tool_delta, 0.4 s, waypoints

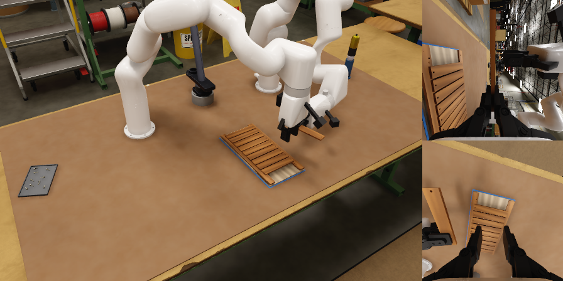R 247 708 906, 0 100 0, -70 0 -71, 36. L 303 757 1014, -70 6 -71, -5 -100 -3, 4. Camera 900, 0 64 77, 100 1 0

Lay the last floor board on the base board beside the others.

R500500500500500499500 L495512580494500498496
